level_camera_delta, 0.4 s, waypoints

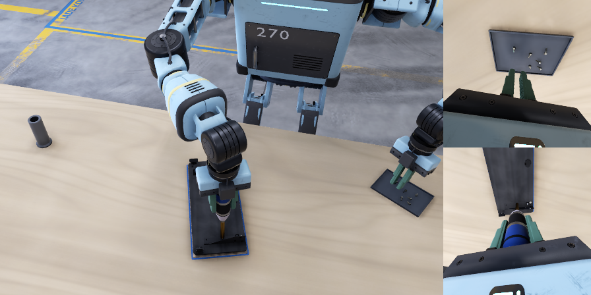R 8 795 576, 0 100 0, 98 0 22, 35. L 496 910 737, -21 97 -15, 59 0 -81, 12. Base. Camera 959, 0 72 69, 100 -1 0

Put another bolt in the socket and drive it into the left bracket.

R501500498500500500490 B500500500
